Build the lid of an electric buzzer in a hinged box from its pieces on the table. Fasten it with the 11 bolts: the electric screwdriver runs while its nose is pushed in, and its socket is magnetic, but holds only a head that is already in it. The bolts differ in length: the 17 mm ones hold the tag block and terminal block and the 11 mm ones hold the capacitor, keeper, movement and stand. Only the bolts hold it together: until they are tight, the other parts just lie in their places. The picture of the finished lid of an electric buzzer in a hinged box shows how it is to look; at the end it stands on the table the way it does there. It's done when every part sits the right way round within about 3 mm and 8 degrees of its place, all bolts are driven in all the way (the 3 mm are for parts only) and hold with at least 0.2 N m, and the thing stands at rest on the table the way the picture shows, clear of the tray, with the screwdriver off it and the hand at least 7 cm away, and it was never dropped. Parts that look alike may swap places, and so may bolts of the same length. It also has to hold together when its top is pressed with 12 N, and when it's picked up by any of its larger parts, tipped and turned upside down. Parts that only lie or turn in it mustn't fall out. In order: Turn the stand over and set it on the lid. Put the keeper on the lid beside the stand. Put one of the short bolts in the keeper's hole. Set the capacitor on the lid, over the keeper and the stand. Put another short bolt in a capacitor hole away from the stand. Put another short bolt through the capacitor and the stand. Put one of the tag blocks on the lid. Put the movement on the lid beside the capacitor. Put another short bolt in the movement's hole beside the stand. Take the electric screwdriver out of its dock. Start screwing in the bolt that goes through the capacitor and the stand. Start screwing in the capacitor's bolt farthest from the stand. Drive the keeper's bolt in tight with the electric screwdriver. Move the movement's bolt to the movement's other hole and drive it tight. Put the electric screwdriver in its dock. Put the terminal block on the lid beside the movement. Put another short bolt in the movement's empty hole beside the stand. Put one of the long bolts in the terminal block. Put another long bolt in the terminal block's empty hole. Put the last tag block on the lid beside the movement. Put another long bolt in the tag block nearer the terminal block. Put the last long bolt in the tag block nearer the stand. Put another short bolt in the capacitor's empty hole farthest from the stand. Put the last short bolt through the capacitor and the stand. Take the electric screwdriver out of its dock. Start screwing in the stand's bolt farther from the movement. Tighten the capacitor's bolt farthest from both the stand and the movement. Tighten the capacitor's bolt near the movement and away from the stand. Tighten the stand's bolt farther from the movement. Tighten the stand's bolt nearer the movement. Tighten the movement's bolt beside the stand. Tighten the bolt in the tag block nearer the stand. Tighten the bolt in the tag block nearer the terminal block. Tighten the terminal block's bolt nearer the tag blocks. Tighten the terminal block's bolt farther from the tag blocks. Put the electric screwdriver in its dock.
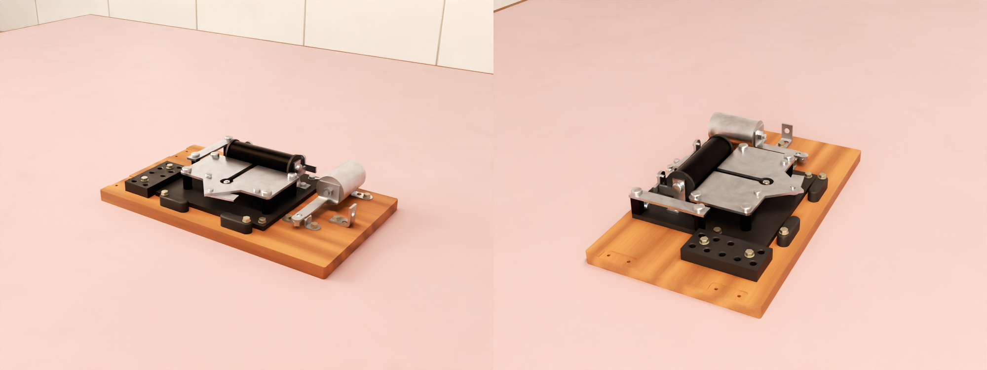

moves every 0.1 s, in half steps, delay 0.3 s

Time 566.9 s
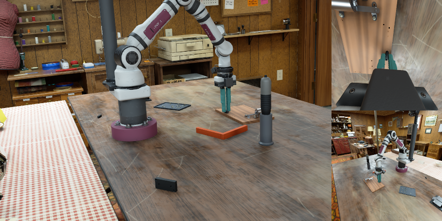C515 R558610652500600499405499469009

R500502500
hold
hold
hold
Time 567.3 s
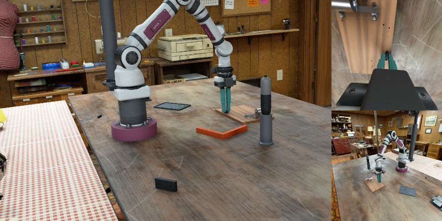C515 R557610652500600499405499469009

hold
hold
hold
R500502500500500500505
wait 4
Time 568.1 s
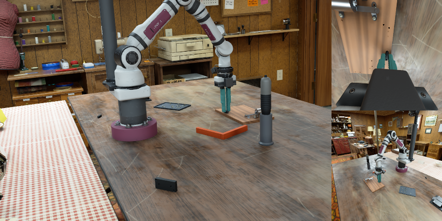C515 R557610652499600499405499469009

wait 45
R500498500
R500494500
R497488502
R491476512502500499500
R482468523503500500500
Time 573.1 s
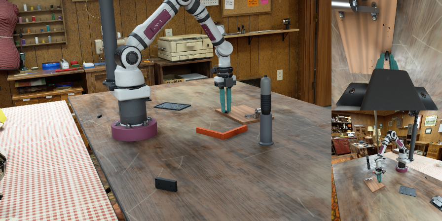C515 R557609652499600499405499469014

R465468543504500502500
R449474562507502502540
R443480571507502502540
R442484577508500504540
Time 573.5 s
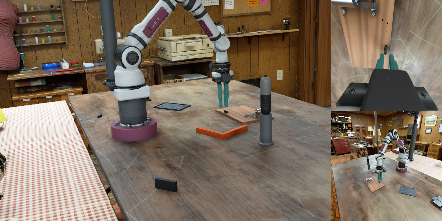C515 R555605654500600500405500469014

R442488577508500504540
R442492577508502504533
R445496577508502504500
R445496580508500504500
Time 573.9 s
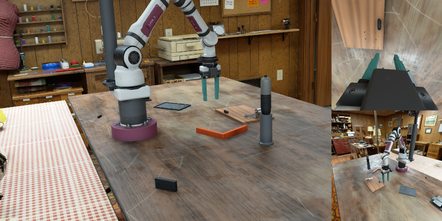C515 R544600669499600504405500470043

R446494582510500503500
R446492582510502503500
R446494582508502504500
R446496582508500504500
